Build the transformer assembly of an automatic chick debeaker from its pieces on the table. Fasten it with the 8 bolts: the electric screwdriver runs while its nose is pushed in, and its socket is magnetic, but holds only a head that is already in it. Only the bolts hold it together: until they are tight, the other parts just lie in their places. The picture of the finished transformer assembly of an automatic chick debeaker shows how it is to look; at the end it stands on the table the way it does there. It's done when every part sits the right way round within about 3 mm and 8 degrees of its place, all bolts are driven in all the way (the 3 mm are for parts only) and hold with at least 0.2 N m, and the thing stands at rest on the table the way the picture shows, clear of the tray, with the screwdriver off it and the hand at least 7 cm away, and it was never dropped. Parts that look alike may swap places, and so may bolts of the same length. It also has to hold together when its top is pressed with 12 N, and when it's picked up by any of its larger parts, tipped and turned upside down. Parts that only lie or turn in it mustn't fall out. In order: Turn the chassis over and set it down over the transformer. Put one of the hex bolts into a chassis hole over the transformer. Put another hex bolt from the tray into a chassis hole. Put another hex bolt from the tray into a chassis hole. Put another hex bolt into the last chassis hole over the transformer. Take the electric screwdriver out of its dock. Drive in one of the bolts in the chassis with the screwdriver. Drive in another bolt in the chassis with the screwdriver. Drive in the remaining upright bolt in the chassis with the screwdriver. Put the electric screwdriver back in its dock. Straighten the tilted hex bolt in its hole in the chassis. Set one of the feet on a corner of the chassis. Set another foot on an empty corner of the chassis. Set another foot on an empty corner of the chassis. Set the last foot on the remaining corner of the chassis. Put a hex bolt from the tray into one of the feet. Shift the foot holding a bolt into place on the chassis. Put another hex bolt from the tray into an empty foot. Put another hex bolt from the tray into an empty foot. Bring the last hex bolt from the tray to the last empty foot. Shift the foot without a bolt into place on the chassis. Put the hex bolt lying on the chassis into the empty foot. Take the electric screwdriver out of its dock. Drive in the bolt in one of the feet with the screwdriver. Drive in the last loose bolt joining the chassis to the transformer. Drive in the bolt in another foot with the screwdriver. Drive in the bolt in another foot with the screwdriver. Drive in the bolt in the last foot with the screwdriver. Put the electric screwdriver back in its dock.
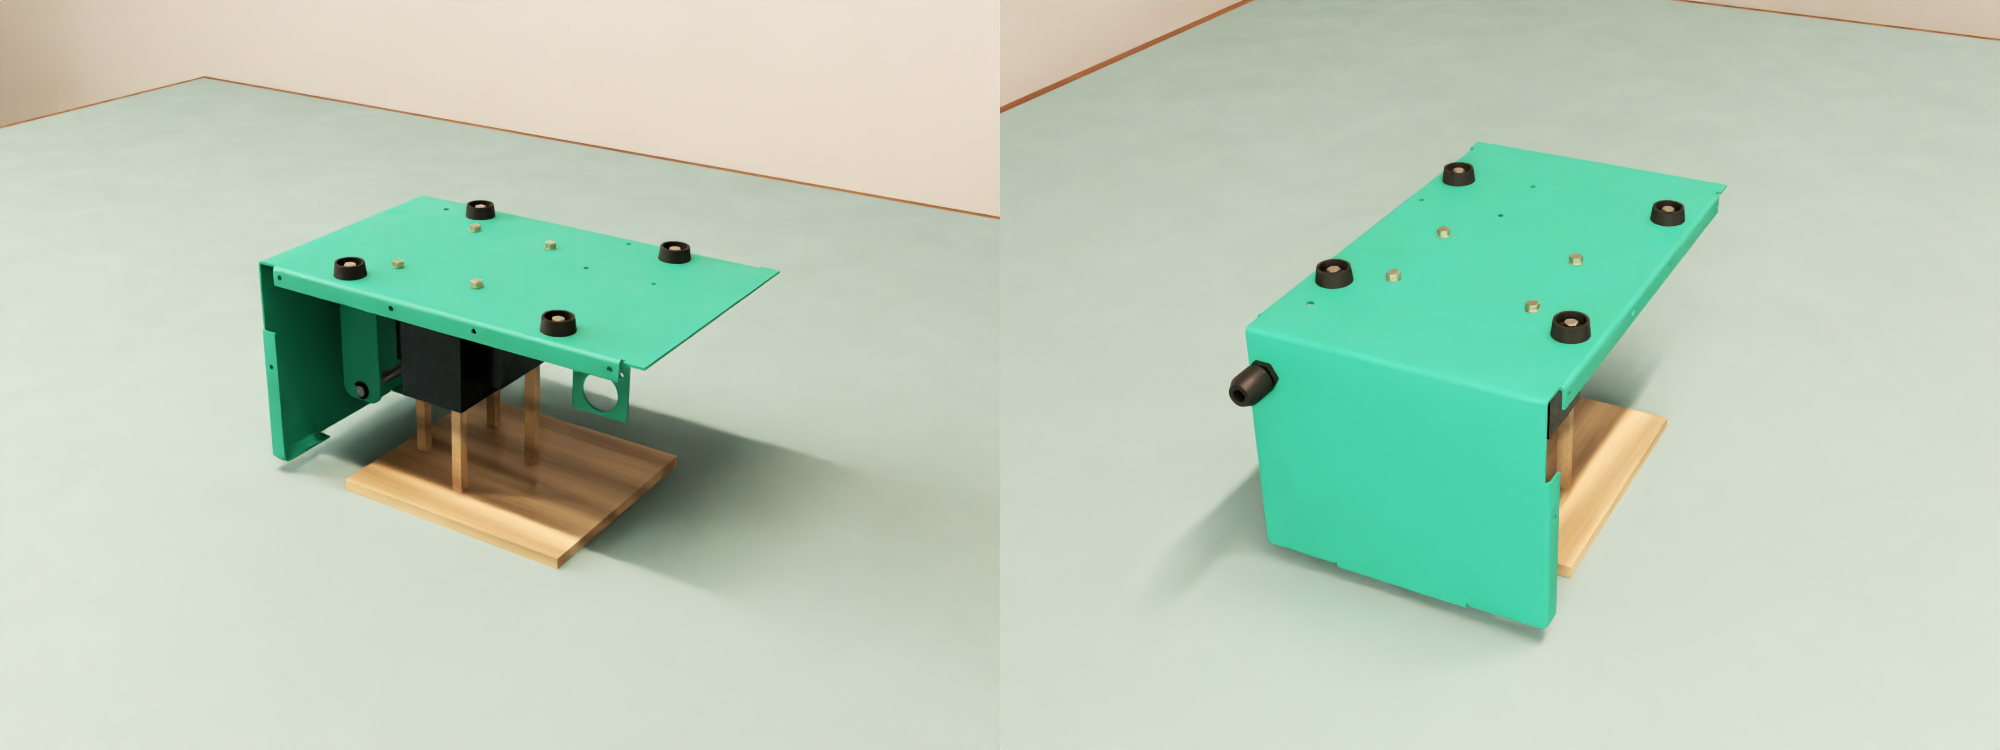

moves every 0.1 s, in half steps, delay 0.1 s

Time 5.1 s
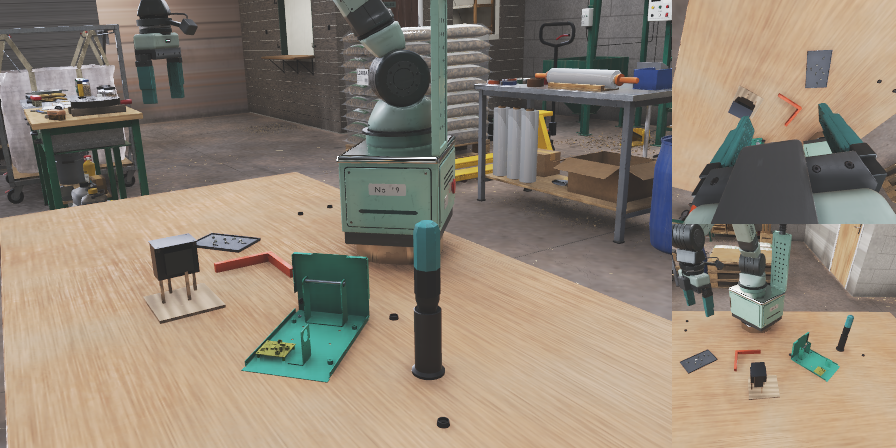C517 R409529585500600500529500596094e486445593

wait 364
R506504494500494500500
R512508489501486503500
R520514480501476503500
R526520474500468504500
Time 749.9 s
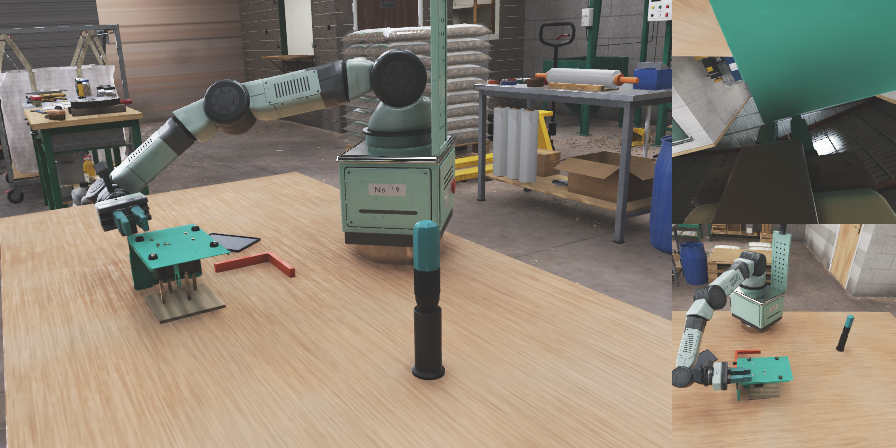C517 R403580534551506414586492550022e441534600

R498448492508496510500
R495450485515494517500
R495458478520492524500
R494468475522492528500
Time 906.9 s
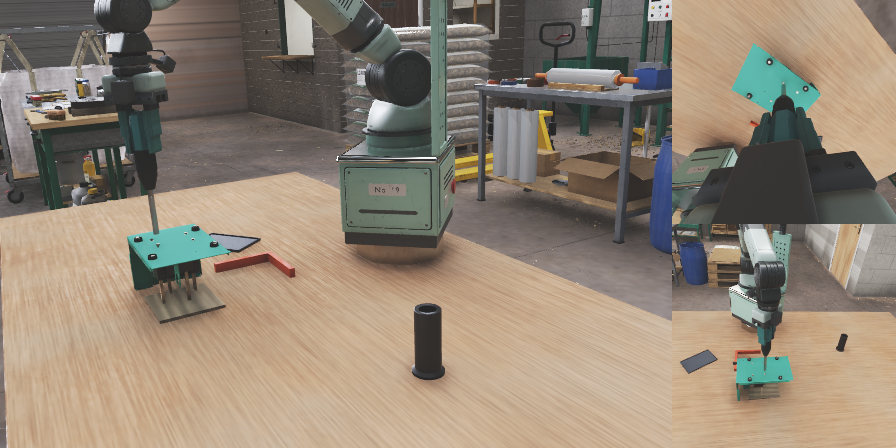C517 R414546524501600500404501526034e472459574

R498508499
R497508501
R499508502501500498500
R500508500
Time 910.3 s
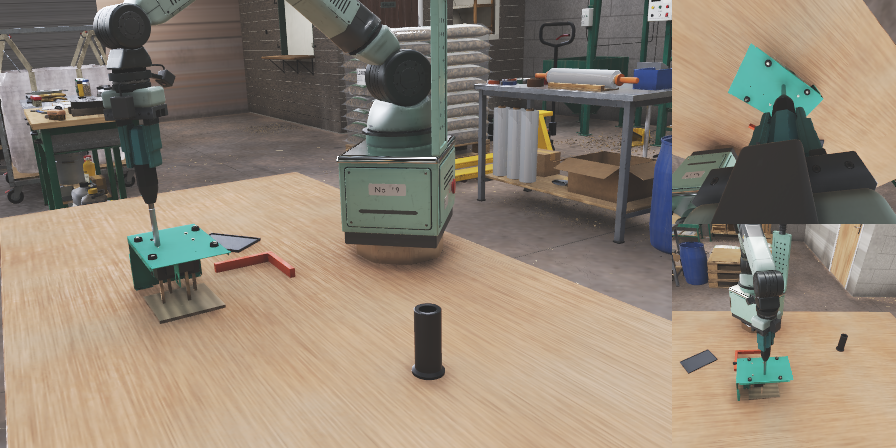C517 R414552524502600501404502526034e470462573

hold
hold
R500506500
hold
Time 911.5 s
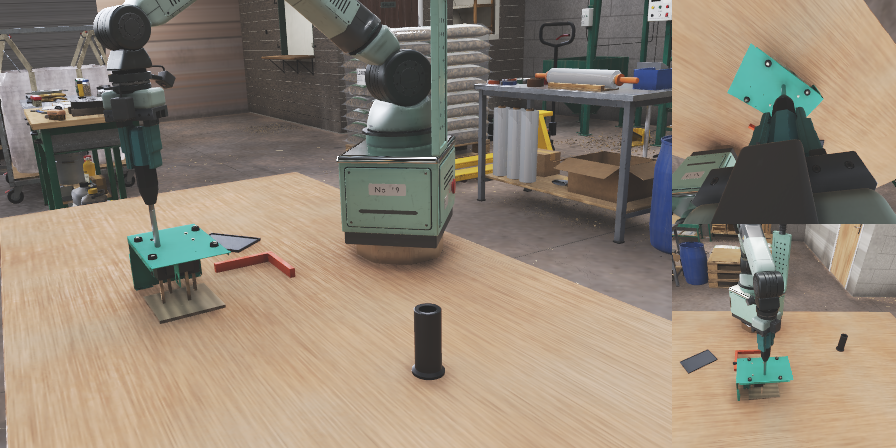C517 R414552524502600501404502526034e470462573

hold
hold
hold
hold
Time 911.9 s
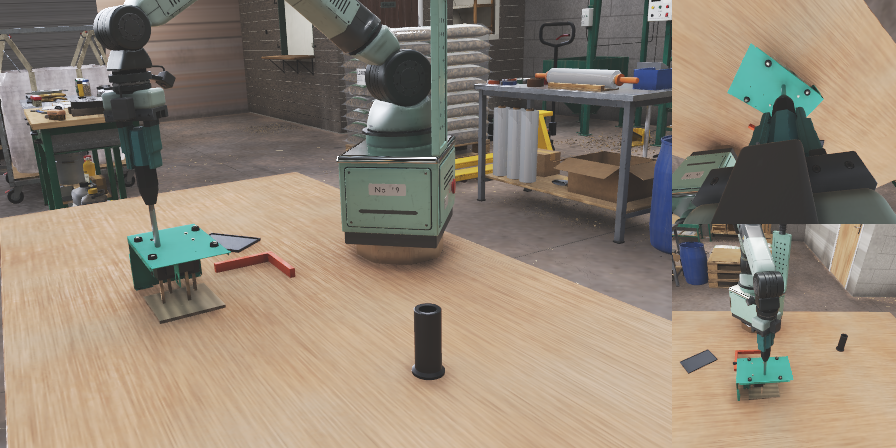C517 R414552524502600501404502526034e470462573

R500506500
hold
hold
hold
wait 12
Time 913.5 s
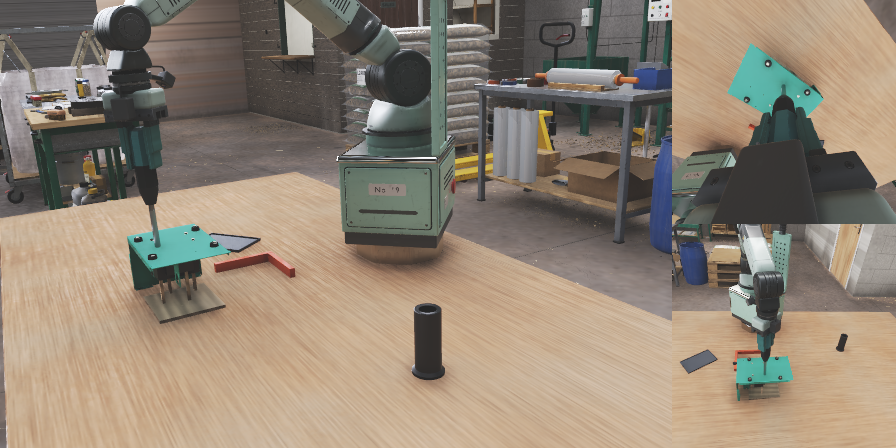C517 R414552524502600501404502526034e470462573

hold
hold
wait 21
R500500500
R500492500
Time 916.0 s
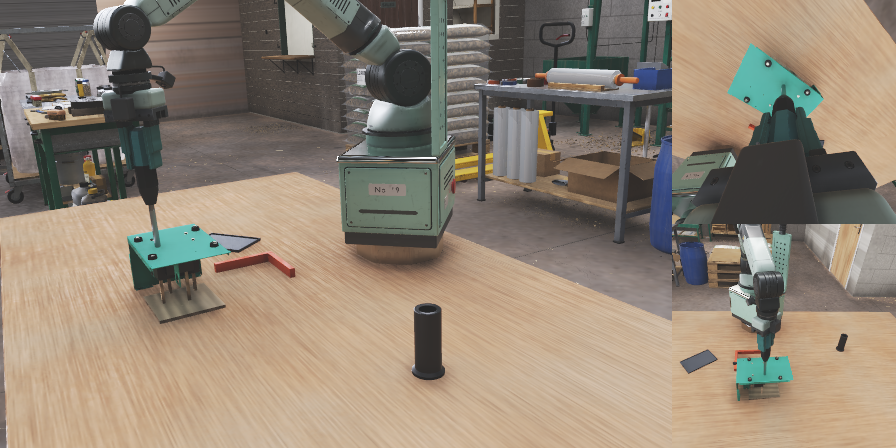C517 R414552524502600501404502526034e470462573

R500478500
R499462502
R487450509502508501500
R473458516503516502500
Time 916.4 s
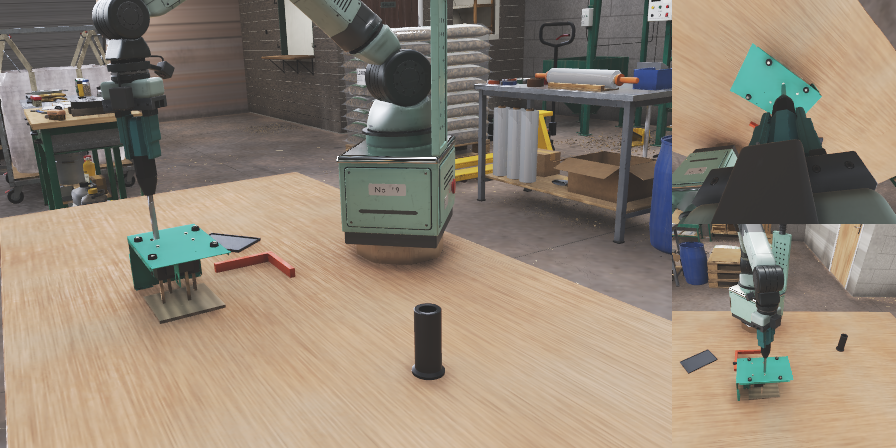C517 R413546525502600501404501528034e471460574

R461472525505524503500
R453488530505530503500
R460498527505526503500
R473498516503516502500
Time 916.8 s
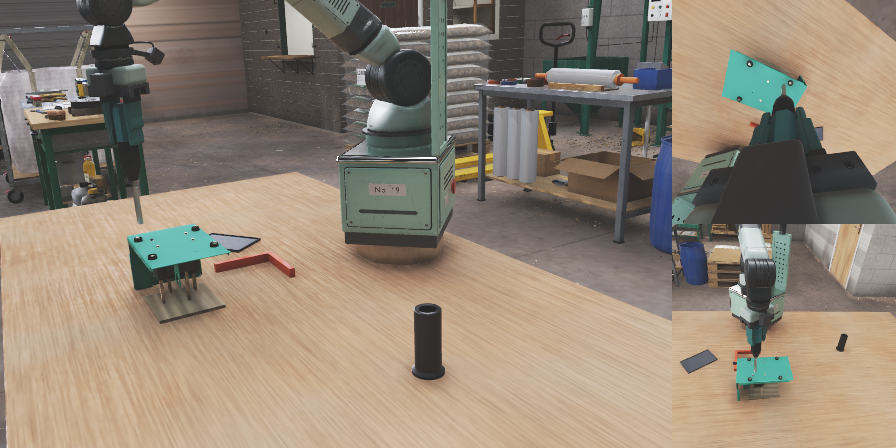C517 R405542530500600504411499545034e470462573

R486498510502508501500
R495498504
hold
hold
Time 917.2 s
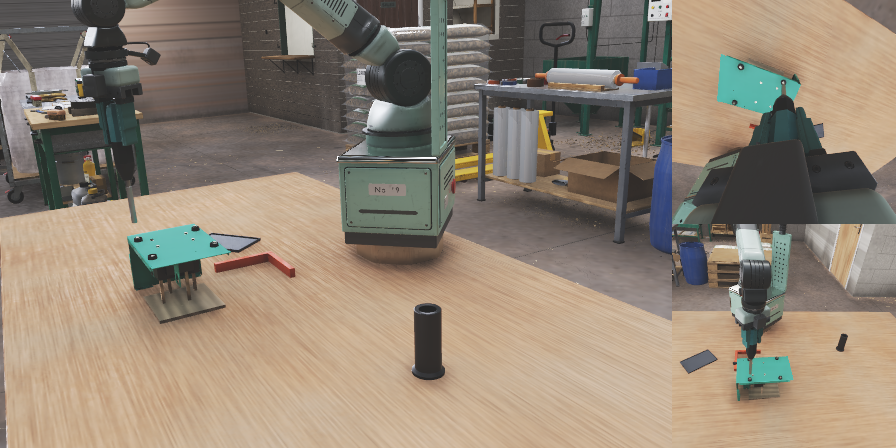C517 R402542532500600505413497549034e468463573

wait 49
R502498494504498500500
R502498485509494501500
R503498483510492499500
R502498485510492499500
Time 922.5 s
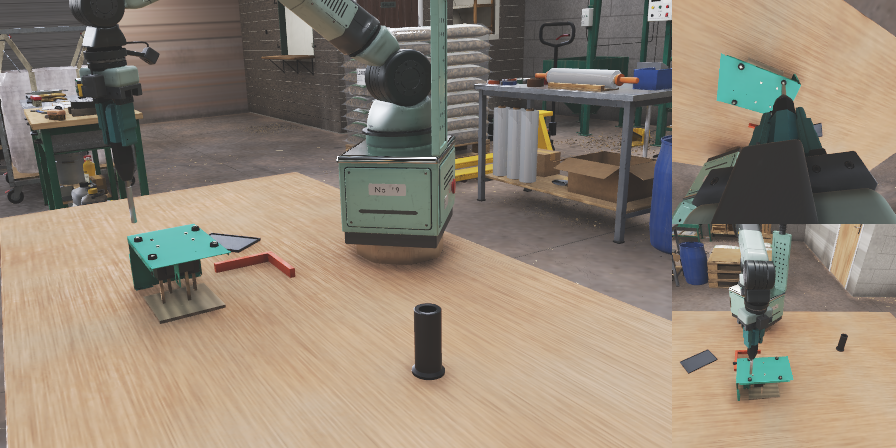C517 R402542530500600508412496547034e468464571

R502498489507494500500
hold
R500498500
hold
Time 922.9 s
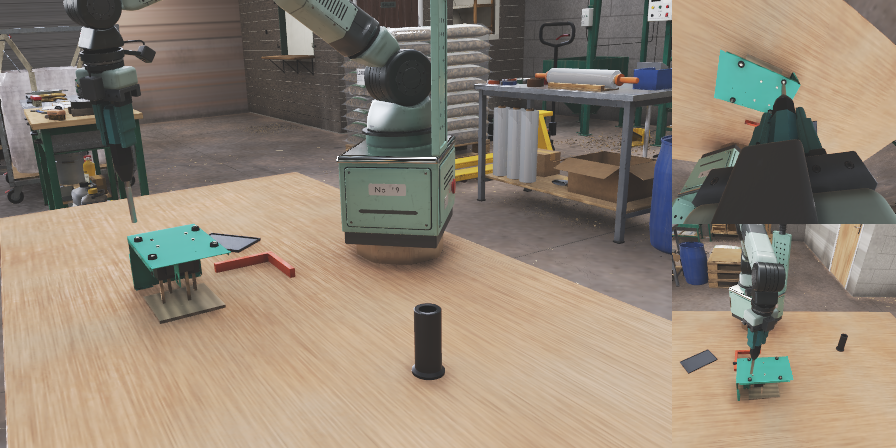C517 R403542528499599513410494543034e467466568

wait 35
R500502500
R501508503497500501500
R500514504
R500514504
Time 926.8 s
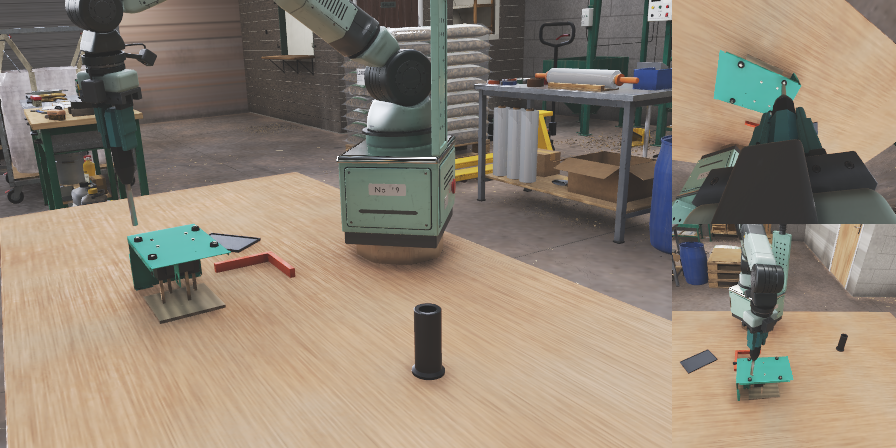C517 R403544529499599512410494543034e467466568

R500516504
R500514504
R500512504
R501512503
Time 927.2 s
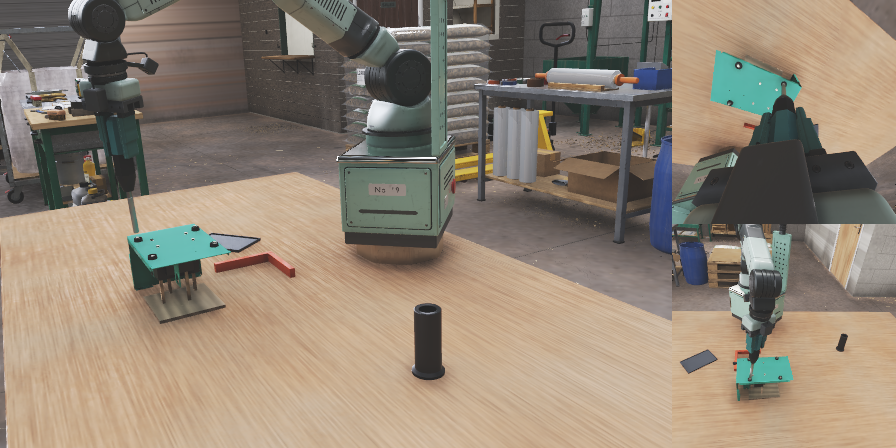C517 R403548529499599512410494543034e467467569

R500508500
hold
R500498500
hold
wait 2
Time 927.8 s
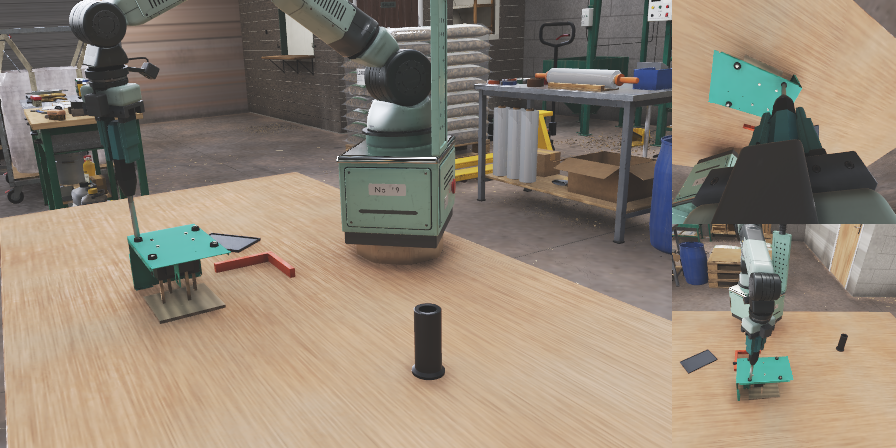C517 R403549530499599512410494543034e466467569

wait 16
R503498499501500503500
hold
R501498498
hold
R500500500
R500500500
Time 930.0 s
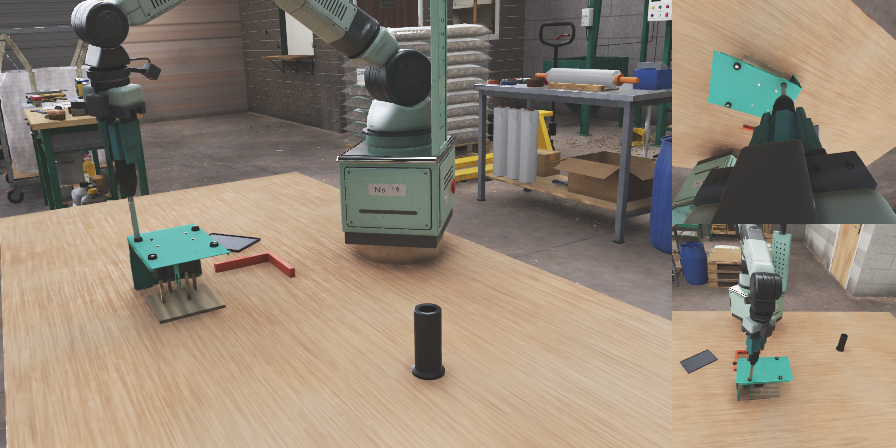C517 R403550530498599512410493543034e467467568

R500500500
R500500500
R500500500
R500500500
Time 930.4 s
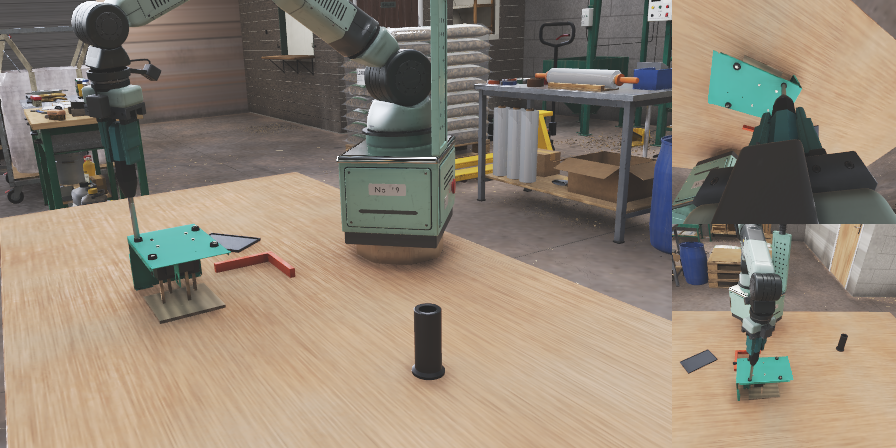C517 R403550530498599512410493543034e467467568

hold
hold
hold
hold
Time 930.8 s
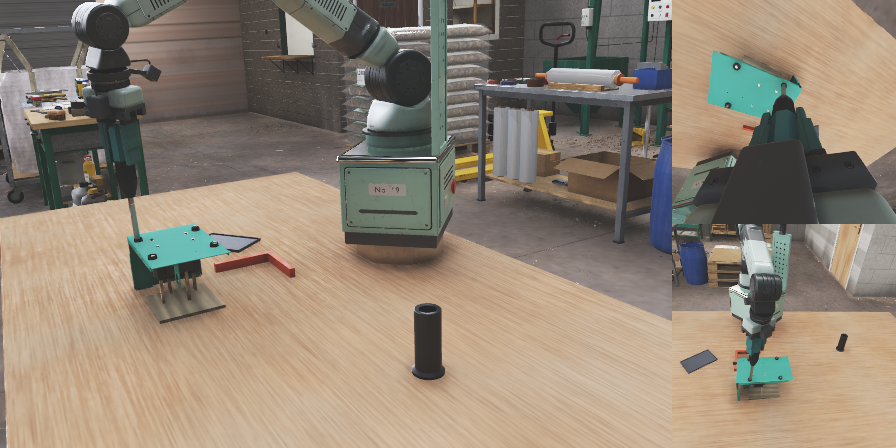C517 R403550530498599512410493543034e467467568

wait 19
R500500500
hold
hold
hold
R498500503498500499500
R497500505497500498500
R500500504497500501500
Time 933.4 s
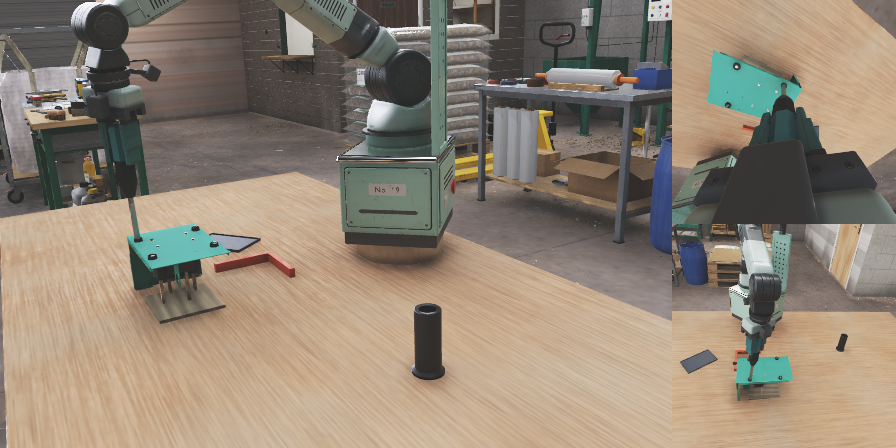C517 R403550530499599511410494543034e467467569

R502500504
R501498506497500501500
R498498506496500500500
R498498503496500500500
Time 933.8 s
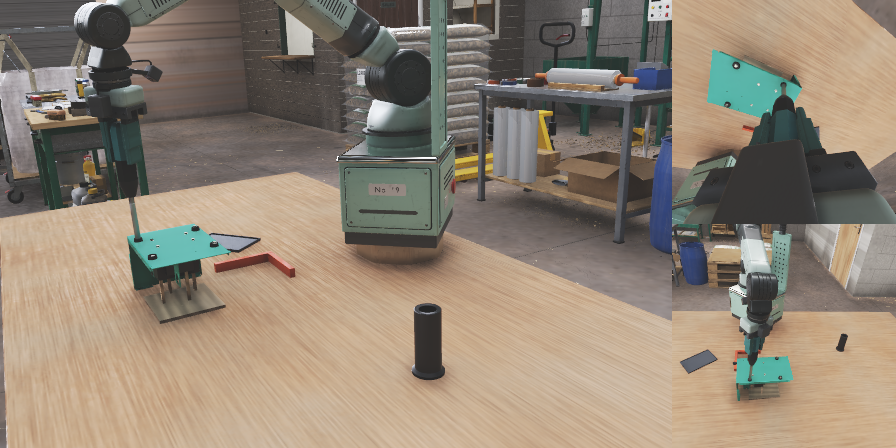C517 R403550531498600509410494543034e467466570

R499498502
R499498502496500500500
R498496503
R498496506496500500500
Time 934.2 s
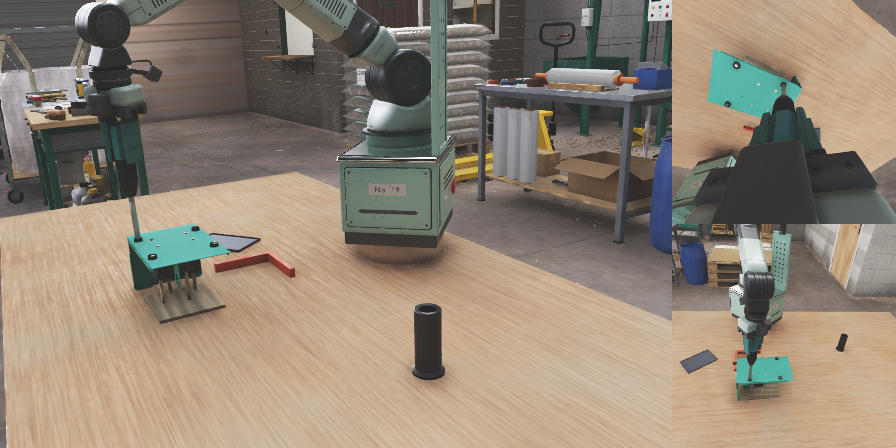C517 R403550532499600507410496544034e467465572

R498496506496500500500
R500498504496500500500
R501498503
R500498504497500501500
